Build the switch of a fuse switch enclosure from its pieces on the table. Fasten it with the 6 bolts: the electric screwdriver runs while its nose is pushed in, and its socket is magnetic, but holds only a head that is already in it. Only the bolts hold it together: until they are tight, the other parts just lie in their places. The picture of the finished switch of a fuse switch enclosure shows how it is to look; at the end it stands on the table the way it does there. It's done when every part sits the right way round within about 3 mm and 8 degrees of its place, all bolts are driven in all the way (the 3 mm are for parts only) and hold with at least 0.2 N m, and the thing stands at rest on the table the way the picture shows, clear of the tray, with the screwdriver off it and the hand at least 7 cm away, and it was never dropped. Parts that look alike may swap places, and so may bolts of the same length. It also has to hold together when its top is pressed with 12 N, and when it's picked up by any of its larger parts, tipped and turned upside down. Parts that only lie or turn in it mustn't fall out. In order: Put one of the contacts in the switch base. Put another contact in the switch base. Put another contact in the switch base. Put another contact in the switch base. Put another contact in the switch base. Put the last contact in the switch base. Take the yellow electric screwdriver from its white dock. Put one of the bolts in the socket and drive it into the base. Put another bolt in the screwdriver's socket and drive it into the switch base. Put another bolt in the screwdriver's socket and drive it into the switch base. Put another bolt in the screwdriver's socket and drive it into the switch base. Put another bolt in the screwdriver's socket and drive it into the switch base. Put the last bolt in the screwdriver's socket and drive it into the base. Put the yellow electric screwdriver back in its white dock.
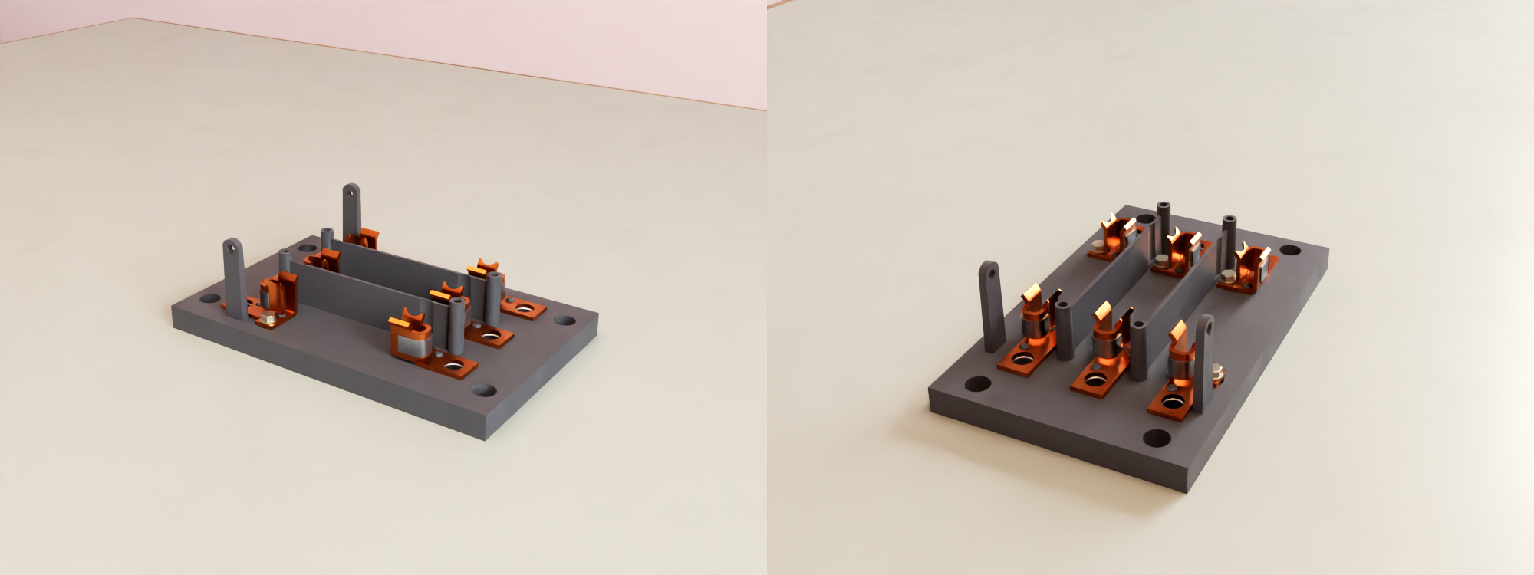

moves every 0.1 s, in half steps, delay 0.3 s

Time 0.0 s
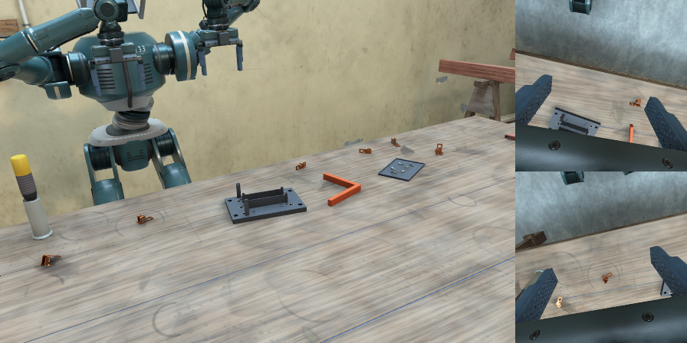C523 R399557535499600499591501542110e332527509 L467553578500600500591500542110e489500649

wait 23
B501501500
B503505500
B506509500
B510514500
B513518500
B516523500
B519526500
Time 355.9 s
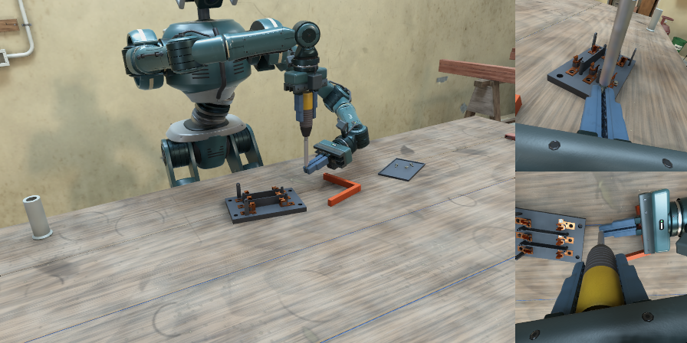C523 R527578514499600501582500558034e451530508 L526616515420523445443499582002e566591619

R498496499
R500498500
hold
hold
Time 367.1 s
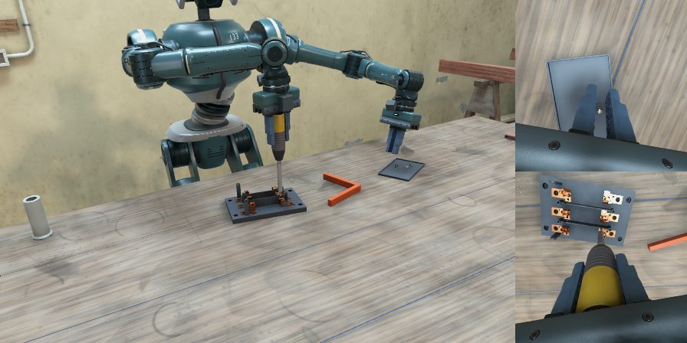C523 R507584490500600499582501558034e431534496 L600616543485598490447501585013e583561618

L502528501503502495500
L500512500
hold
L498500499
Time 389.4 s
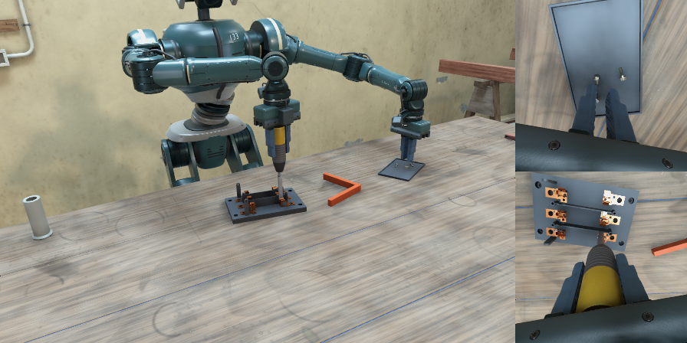C523 R507592490500600499582500558034e431539496 L609624546499600500448500586013e582563615

hold
R498508499
R498508499
hold
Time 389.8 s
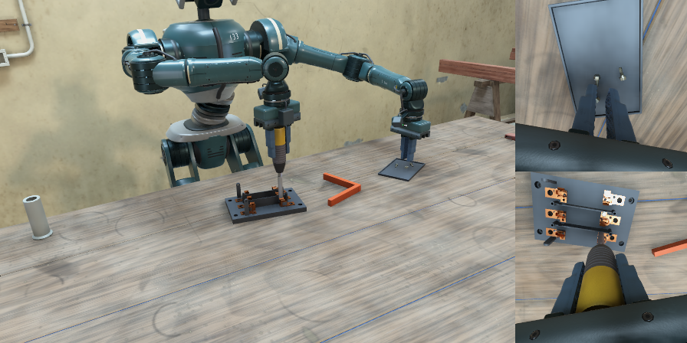C523 R507593490500600499582501558034e431539496 L609624546499600500448500586013e582563615

R500508500
hold
hold
hold
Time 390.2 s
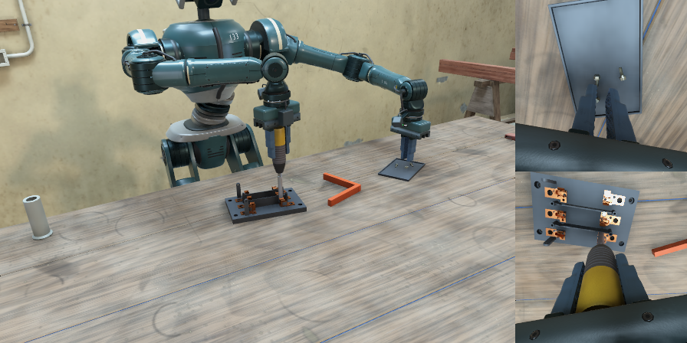C523 R507593490500600499582500558034e431539496 L609624546499600500448500586013e582563615

hold
R500508500
R500510500
hold
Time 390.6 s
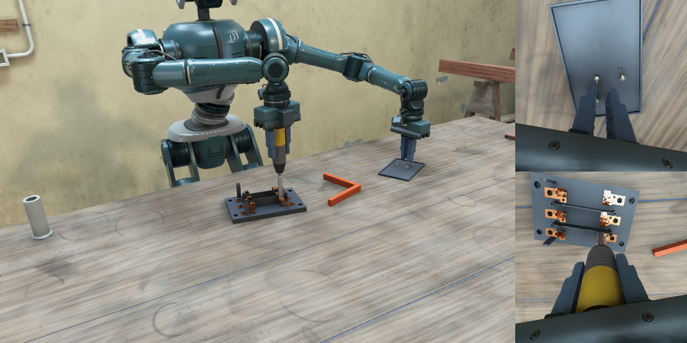C523 R507593490500600499582500558034e431539496 L609624546499600500448500586013e582563615

hold
R498508499
R498510499
hold
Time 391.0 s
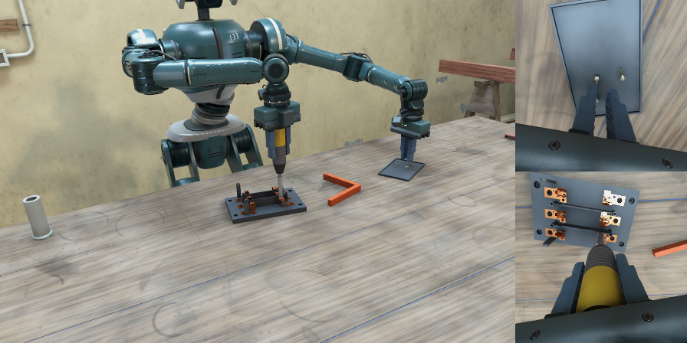C523 R507594490500600499582501558034e431539496 L609624546499600500448500586013e582563615

hold
hold
R500510500
hold
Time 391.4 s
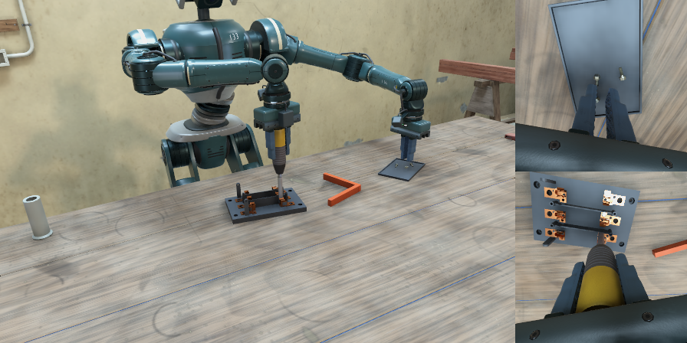C523 R507594490500600499582500558034e431539496 L609624546499600500448500586013e582563615

hold
hold
hold
R498510499
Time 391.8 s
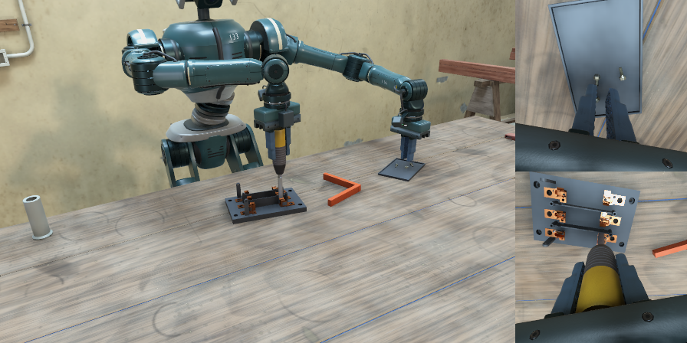C523 R507594490500600499582501558034e431540496 L609624546499600500448500586013e582563615

hold
hold
hold
R500510500
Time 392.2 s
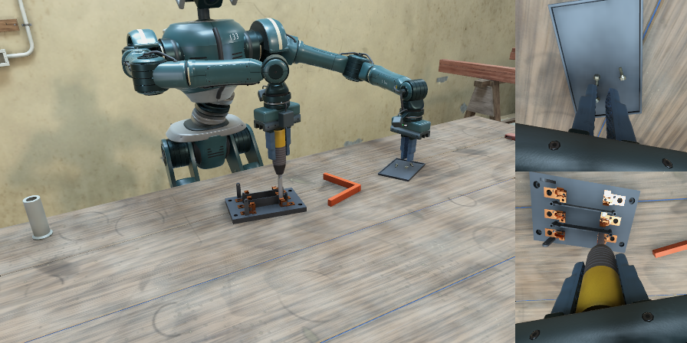C523 R507594490500600499582500558034e431540496 L609624546499600500448500586013e582563615

hold
hold
hold
hold
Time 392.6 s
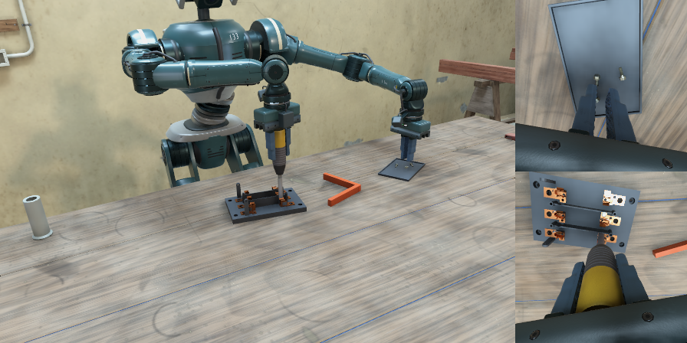C523 R507594490500600499582501558034e431540496 L609624546499600500448500586013e582563615

R498510499
hold
hold
hold
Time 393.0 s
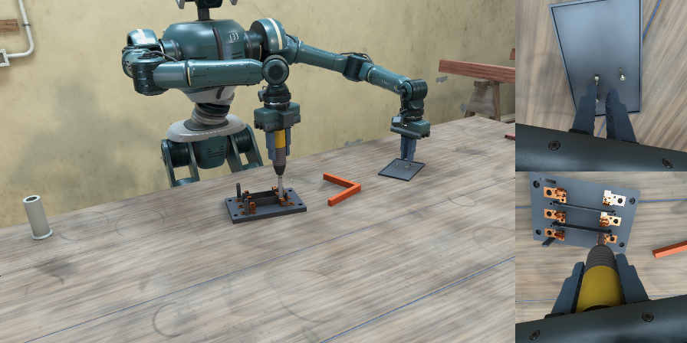C523 R507595490500600499581501558034e431540496 L609624546499600500448500586013e582563615

hold
hold
hold
hold
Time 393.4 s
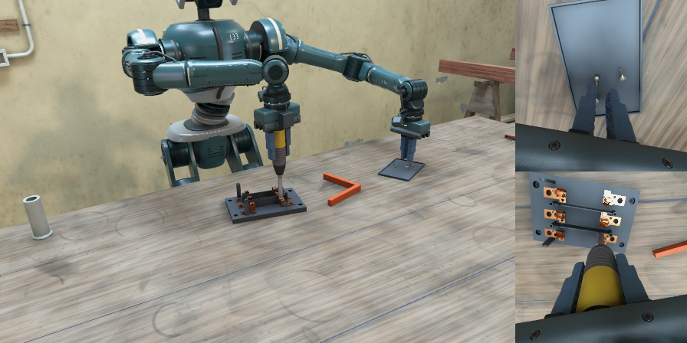C523 R507595490500600499581500558034e431540496 L609624546499600500448500586013e582563615

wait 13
L500504500500500500503
L500516500500498500500
L501528498500498500495
L501530498500498500500
L500526500
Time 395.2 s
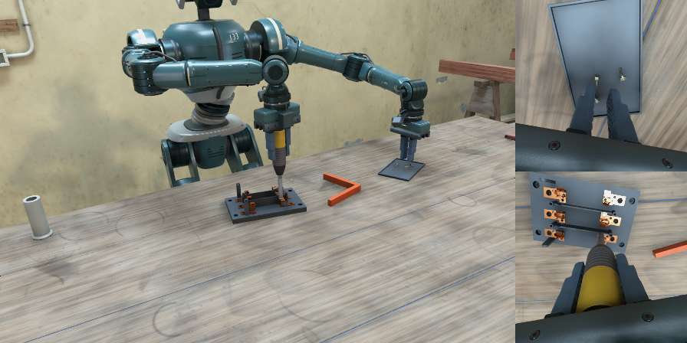C523 R507595490500600499581500558034e431540496 L609624546499600500448500585016e582563615

L502522501
L501526503
R501512498 L501526503
L497526505504500500489
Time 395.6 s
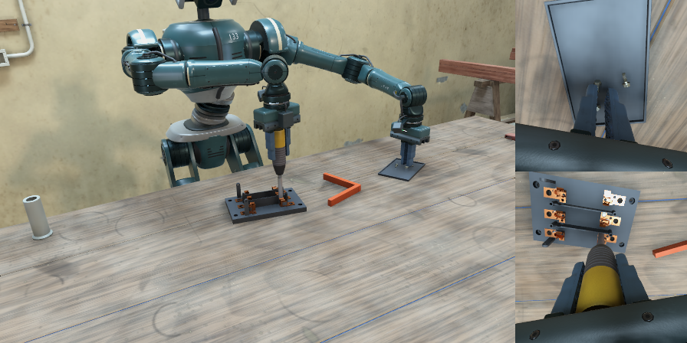C523 R506594490500600499581500558034e431540496 L609628545500600499447501585011e582565615

L497526505
hold
hold
hold
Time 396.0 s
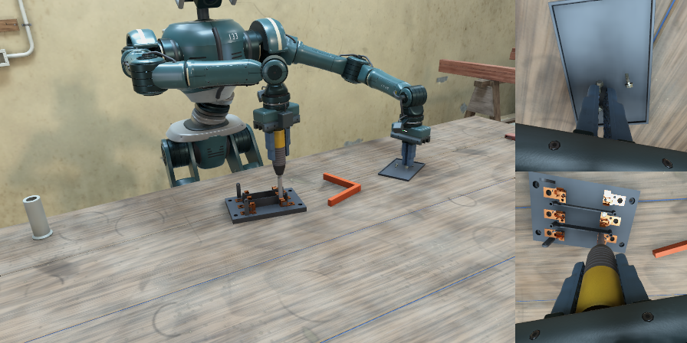C523 R506595490501600499582500558034e431540496 L609628545500600498447502585003e582565615

R501512498
hold
hold
hold
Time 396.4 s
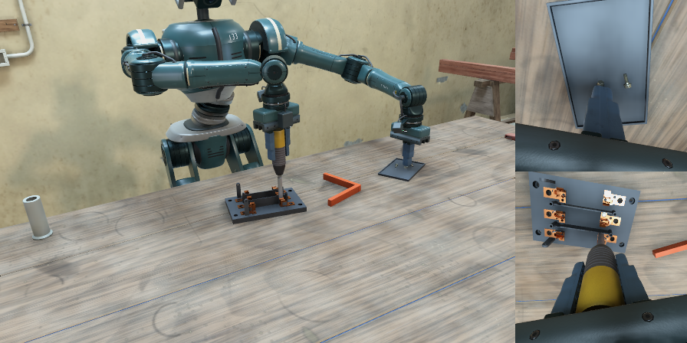C523 R506595490501600499582500558034e431540496 L609628545500600498447501585000e582565615

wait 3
L500526504504500500514
L500526504504500500513
hold
hold
L499522502
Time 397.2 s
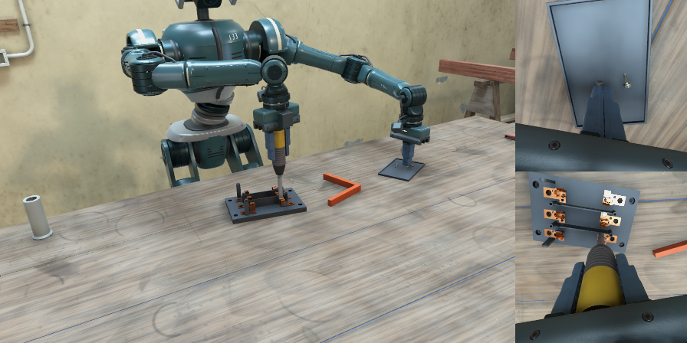C523 R506595490501600499582500558034e431540496 L609628545500600499447501585004e582565615

L499508502
L499490502
L500478500
L501470498
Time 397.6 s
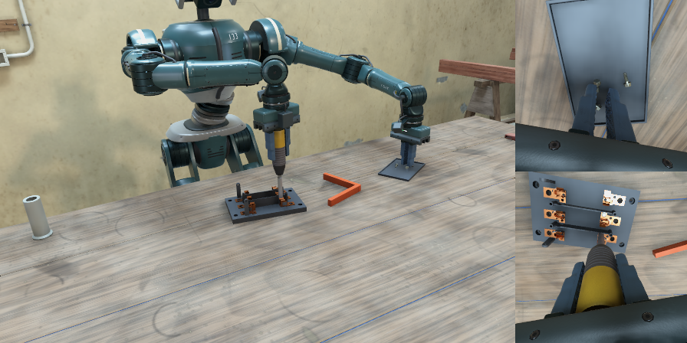C523 R506595490500600499582500558034e431540496 L609628545500600499447501584013e582565615

R498510499 L500482500
hold
hold
hold
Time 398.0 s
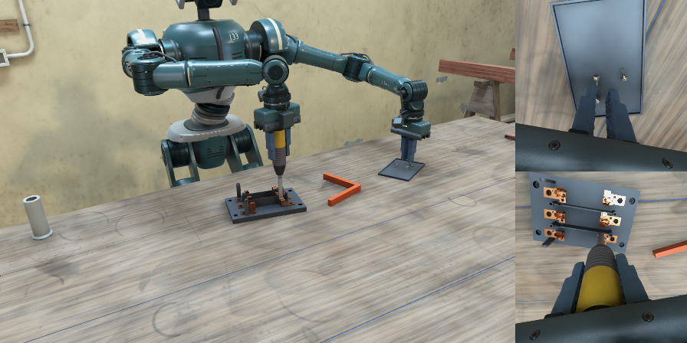C523 R507595490500600499581500558034e431540496 L609624546500600500447500585013e582564615

hold
R500512500
hold
hold
L501502498
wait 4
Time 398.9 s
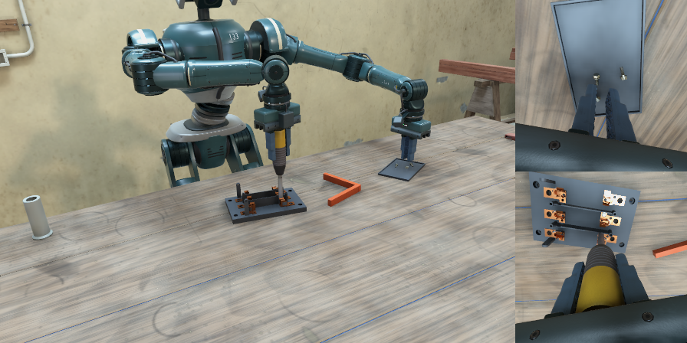C523 R507595490500600499582501558034e431540496 L609624546500600500447500585013e582563615

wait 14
L501500498500500500503
L504510497500494500500
L506524497500486500494
L505530496500486500500
R498510499 L504524497500492500500
L501518498500496500500
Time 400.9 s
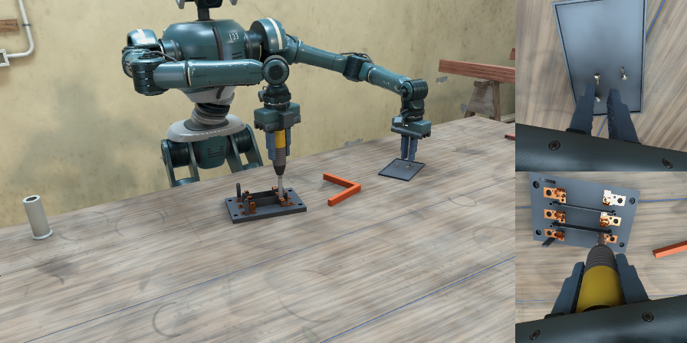C523 R507595490500600499582501558034e431540496 L609624545500600500445500584016e582564615

L499516497
L499512497
hold
L500504500500500500490
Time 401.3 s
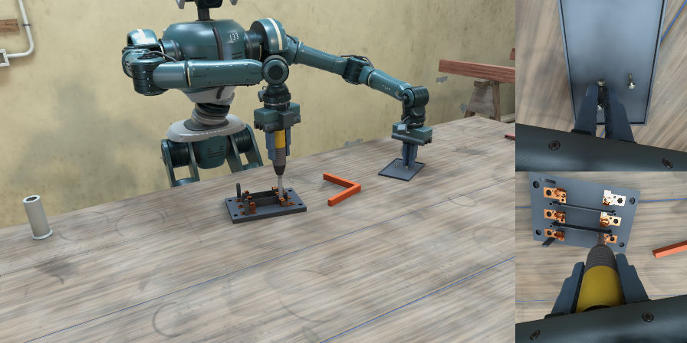C523 R507595490500600499582500558034e431540496 L610629545500600500439500580010e581566613

hold
hold
hold
L503504499
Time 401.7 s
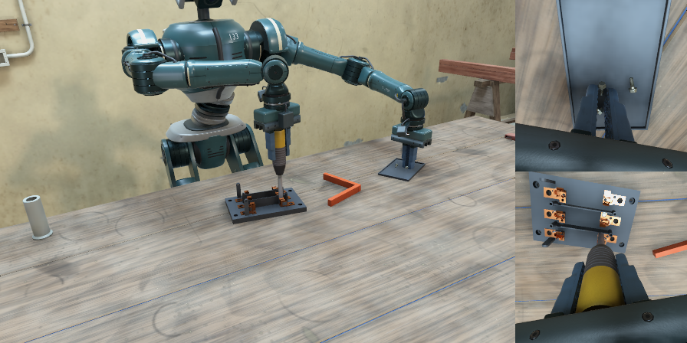C523 R507595490500600499582500558034e431540496 L610630545500600500439500579007e581566613

hold
hold
hold
hold
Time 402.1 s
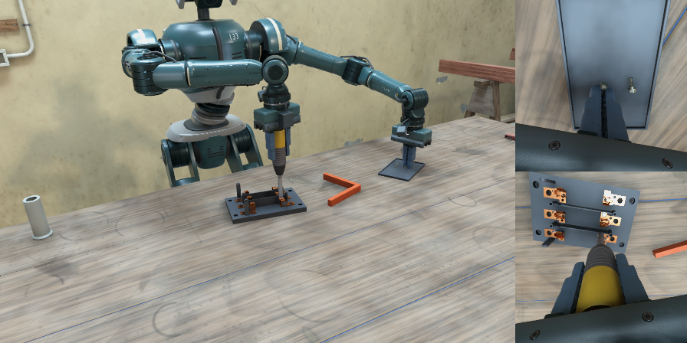C523 R507595490500600499582500558034e431540496 L610630545500600500439500579003e581566613

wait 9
L500490500
L502468501
L496440495498500503500
L482422492495500509500
L455434482491502516500
L424468468485502522500
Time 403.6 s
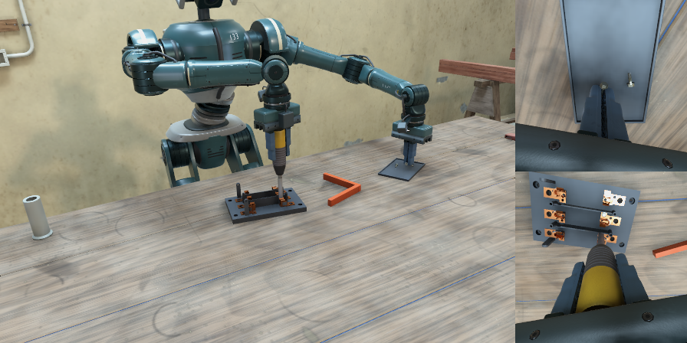C523 R507595490500600499582500558034e431540496 L610626545500600500439500579003e582565614

L403492461483502527500
L394496463482500529500
L393492465482500529500
L392488464483502527500
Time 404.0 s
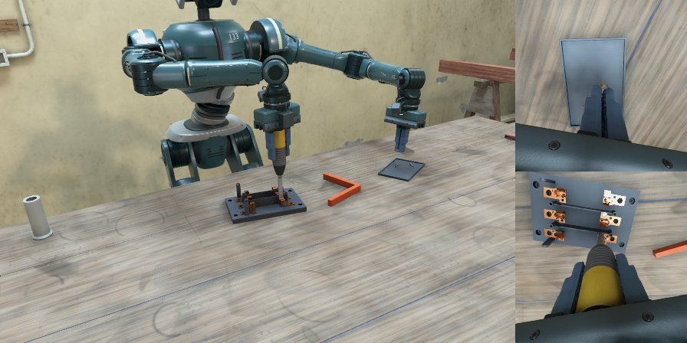C523 R507595490500600499582500558034e431540496 L598615540488599491440499580003e583562616

L391488461481502526500
L394490461480502528500
L395490462482502529500
L395490459483502527500
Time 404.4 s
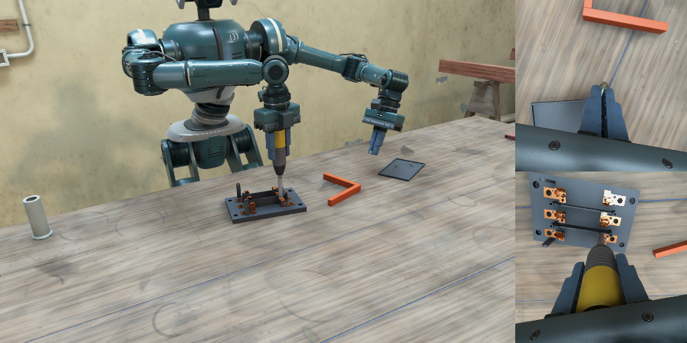C523 R507595490500600499582500558034e431540496 L575612533468593479441498581003e582565618

L394488456481500526500
L396488460480500528500
L395488462480502528500
L395486459481502526500
